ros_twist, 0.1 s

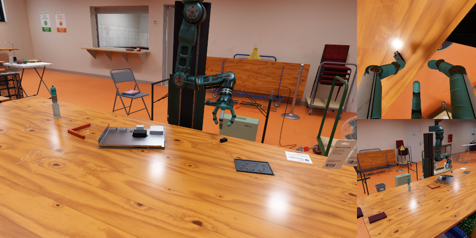R 201 179 78, -1 0 -100, -93 36 0, 57, tips 0 -37 152, 32 18 152, -32 18 152. Base. Camera 1315 -92 494, -94 3 -34, 1 100 5

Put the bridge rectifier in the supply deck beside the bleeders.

twist: {linear: {x: -0.018, y: 0.019, z: -0.001}, angular: {x: 0.03, y: -0.02, z: 0.08}}
gripper: {position: 0.058}
thumb: {thumb_x: 0.000, thumb_y: 0.000, thumb_z: 0.000}
index: {index_x: 0.000, index_y: 0.000, index_z: 0.000}
middle: {middle_x: 0.000, middle_y: 0.000, middle_z: 0.000}
cmd_vel: {linear: {x: 0.079, y: -0.001}, angular: {z: -0.40}}
